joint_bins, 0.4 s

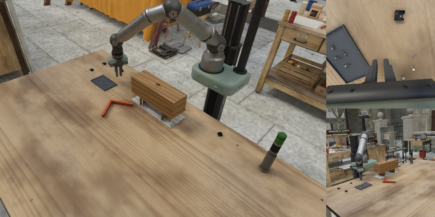R joints 22 48 -24 86 23 50 55, 506 -366 807, 1 0 -100, -94 33 -1, 13. Torso joints 456. Base. Camera 1252 697 1620, -57 -51 -65, -70 71 6

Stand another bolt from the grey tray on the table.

106 140 115 113 92 98 112 24 128 128 128 128
